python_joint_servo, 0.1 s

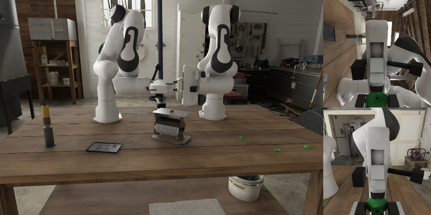R joints 115 24 -89 149 125 95 38, 422 13 287, 0 100 0, 100 0 0, 29. L joints 18 -2 2 151 108 80 -61, 423 34 288, 0 -100 0, 0 0 100, 29. Camera 1491 -138 473, -96 9 -27, 9 100 1
right.servo_j([2.011, 0.426, -1.547, 2.608, 2.183, 1.666, 0.658])
right.gripper.move(0.029)
left.servo_j([0.312, -0.027, 0.042, 2.633, 1.877, 1.392, -1.062])
left.gripper.move(0.029)

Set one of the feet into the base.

right.gripper.move(0.043)
left.gripper.move(0.019)
